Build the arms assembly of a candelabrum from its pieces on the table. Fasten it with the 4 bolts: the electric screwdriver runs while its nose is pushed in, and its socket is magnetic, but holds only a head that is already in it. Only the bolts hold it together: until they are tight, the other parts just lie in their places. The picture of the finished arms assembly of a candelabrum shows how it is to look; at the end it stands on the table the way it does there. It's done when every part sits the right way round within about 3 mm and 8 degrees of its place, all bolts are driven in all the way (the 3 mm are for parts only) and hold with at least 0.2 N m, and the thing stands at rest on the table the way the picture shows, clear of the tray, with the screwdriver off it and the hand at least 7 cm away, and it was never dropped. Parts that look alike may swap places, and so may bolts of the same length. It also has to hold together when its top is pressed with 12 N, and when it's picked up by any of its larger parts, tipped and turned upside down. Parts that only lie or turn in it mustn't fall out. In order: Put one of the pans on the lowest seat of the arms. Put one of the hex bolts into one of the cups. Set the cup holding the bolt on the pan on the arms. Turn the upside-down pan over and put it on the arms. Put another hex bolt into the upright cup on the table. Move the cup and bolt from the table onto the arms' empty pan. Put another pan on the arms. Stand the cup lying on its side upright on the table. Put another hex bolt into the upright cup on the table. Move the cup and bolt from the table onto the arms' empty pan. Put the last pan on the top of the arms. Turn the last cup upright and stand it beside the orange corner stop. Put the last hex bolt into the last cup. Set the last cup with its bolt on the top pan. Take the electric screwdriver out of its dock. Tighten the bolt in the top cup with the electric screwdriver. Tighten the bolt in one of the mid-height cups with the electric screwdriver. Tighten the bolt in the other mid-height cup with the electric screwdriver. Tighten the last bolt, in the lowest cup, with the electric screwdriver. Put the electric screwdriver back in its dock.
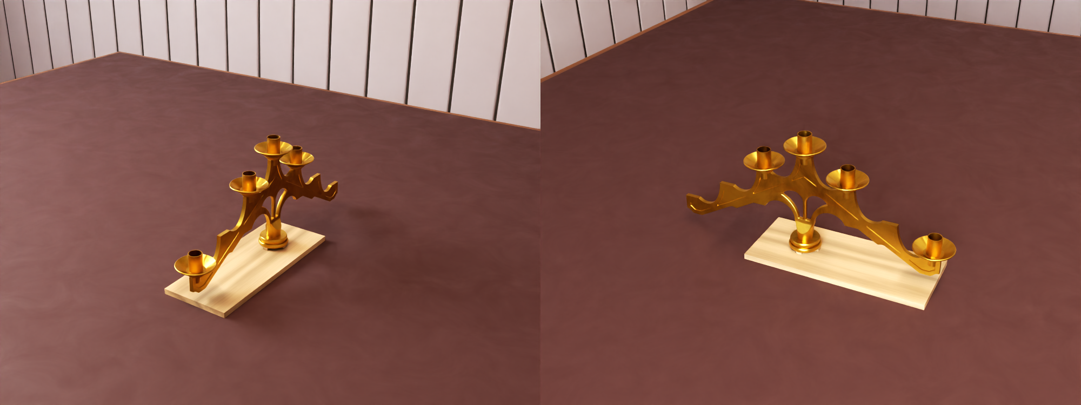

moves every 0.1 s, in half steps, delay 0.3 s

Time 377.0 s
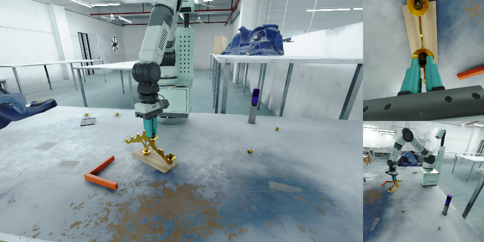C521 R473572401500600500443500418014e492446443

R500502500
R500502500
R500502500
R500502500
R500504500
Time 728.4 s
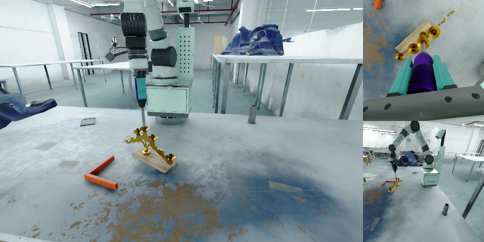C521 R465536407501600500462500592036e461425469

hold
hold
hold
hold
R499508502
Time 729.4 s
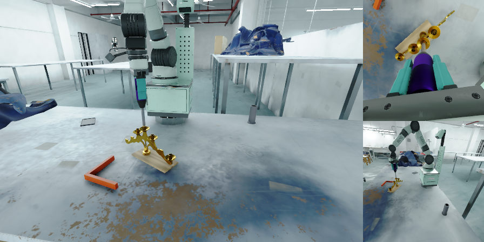C521 R465536407501600501462500592036e461425469

hold
R499508502
hold
hold
R500508500
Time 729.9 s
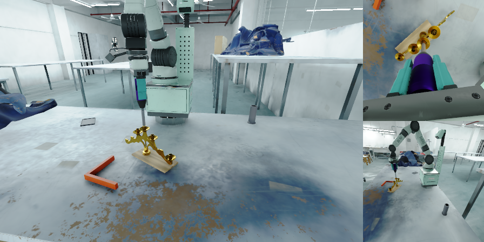C521 R465537407501600501462500592036e461425469

hold
hold
hold
R499508502
hold
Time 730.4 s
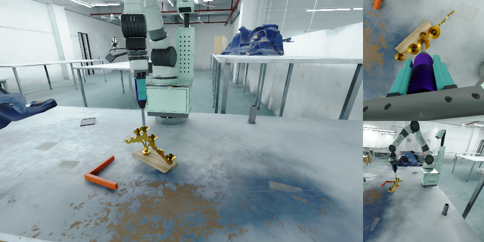C521 R465537407501600501462500592036e461425469

hold
R500508500
hold
hold
hold
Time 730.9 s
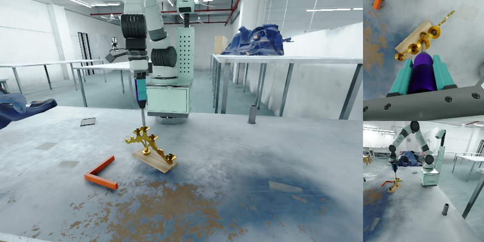C521 R465537407501600500461500592036e461425469

R499508502
hold
hold
hold
hold
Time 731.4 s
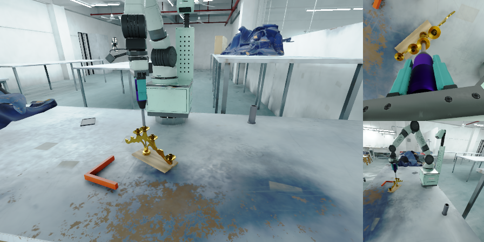C521 R465537407501600500460500592036e461425469

hold
hold
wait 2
Re472508497
hold
hold
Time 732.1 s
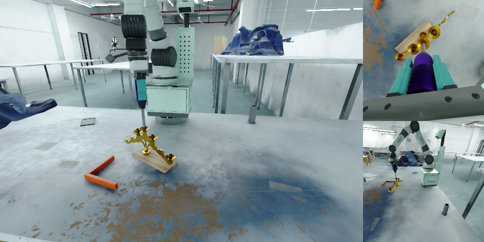C521 R465537407501600500462500592036e461425469

hold
hold
hold
hold
hold
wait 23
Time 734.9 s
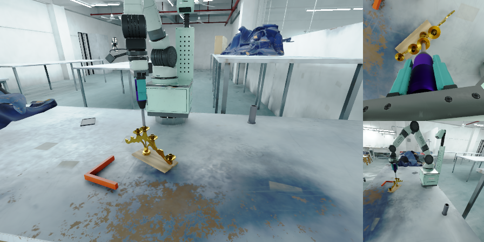C521 R465537407501600500462500592036e458426469

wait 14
R499508502499494502500
R499506502499488502500
R497478501500490500500
R498444499
R498448499
R500476500
hold
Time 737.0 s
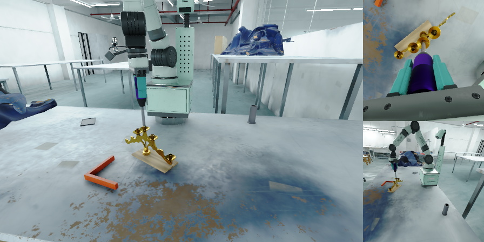C521 R465532407501600500456500590036e458424472

R500498500
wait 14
R500496500
R500488500
R499480502
R491478509
R483480516
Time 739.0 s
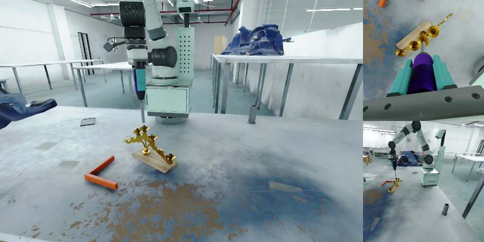C521 R465528407501600500456500590036e459423474

R472492524499500502500
R470504525
R473510522
R481512515
R489512508
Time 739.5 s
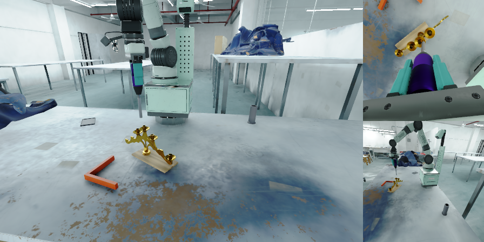C521 R460525411500600500456500590036e459420479

R496510503
R499508502
R500506500
hold
hold
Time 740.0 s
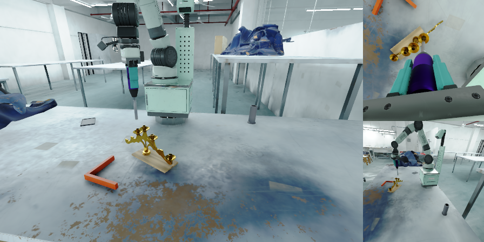C521 R457528414500600500456500590036e458420479

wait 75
R500500500
R502510501
R502522501
R500528500
R500530500
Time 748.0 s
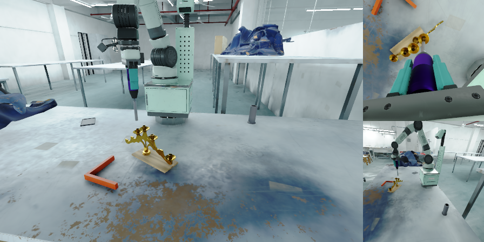C521 R457529414500600500456500590036e457421479

R500524500
R500514500
R500508500
R502504501
hold
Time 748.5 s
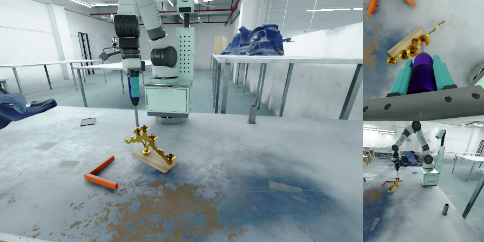C521 R457537414500600500456500590036e456423474

R500498500
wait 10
R500500500
hold
R498502499
R498504499
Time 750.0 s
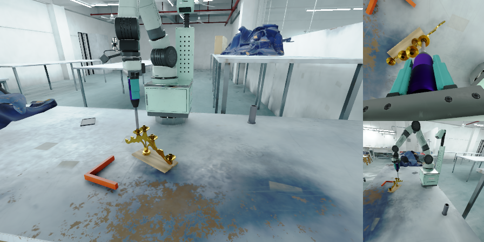C521 R457538414500600500456500590036e455423474

hold
R499500502
R499500502
R500502500
hold
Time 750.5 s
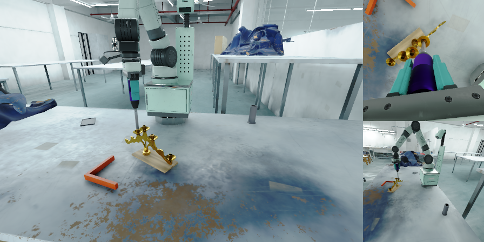C521 R457539414500600500456500590036e455424473

R502502501
hold
hold
R500504500
hold
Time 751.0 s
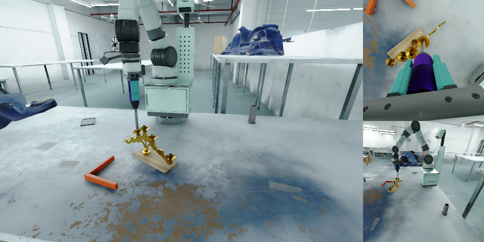C521 R457539414500600500456500590036e455424473

hold
hold
hold
hold
hold
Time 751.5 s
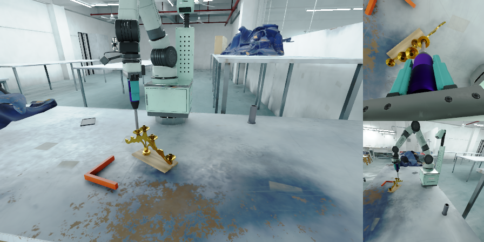C521 R457539414500600500456500590036e455424473

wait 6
R500496500
hold
R501496498
R499496497
R500498500
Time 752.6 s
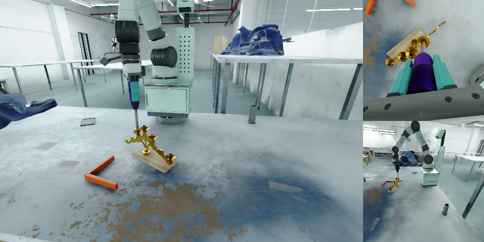C521 R457540414500600500456500590036e455424473

hold
R502500501
R500500500
hold
hold
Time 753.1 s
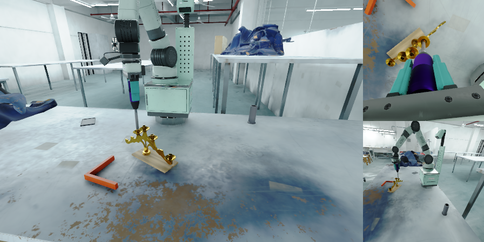C521 R457540414500600500456500590036e455424473

hold
hold
hold
hold
hold
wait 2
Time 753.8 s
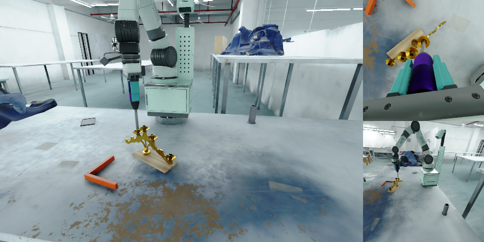C521 R457540414500600500456500590036e455424473

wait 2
R499500502
hold
R500500500
R500502500
R500504500
hold
R500504500
R500504500
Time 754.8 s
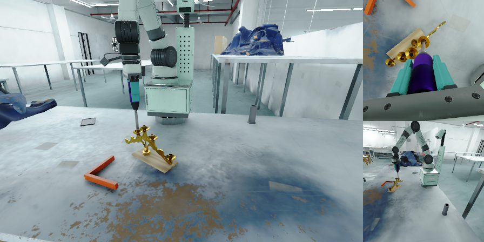C521 R457541414500600500456500590036e455424472

R500504500
R500506500498500499500
hold
hold
hold
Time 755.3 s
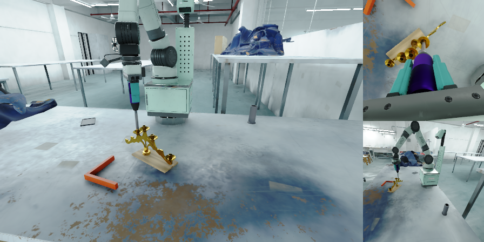C521 R457541414500600500456500590036e455425472

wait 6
Re485504499
hold
R500504500
hold
hold
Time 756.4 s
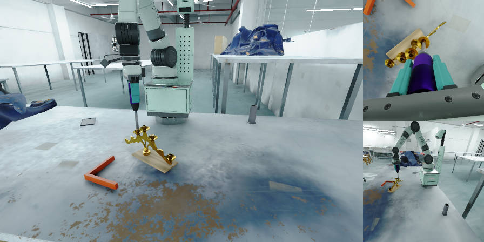C521 R457542414500600500456500590036e453425472

hold
hold
hold
hold
hold
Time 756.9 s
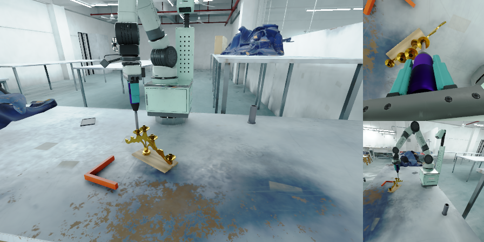C521 R457542414500600500456500590036e453425472

R500506500
hold
R501506498
hold
R500506500
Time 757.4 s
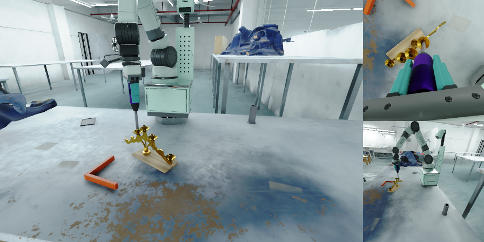C521 R456542414500600500456501590036e453425472

R500506500
hold
R503506499
hold
R500506500
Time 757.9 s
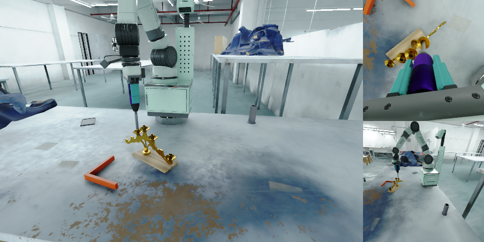C521 R456542414500600500456500590036e453425472

R500506500
hold
hold
R500506500
hold
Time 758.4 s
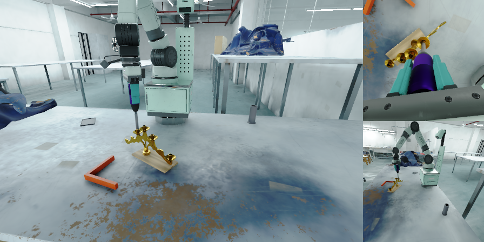C521 R457542414500600500456500590036e453425472

hold
R503508499
hold
R500506500
hold
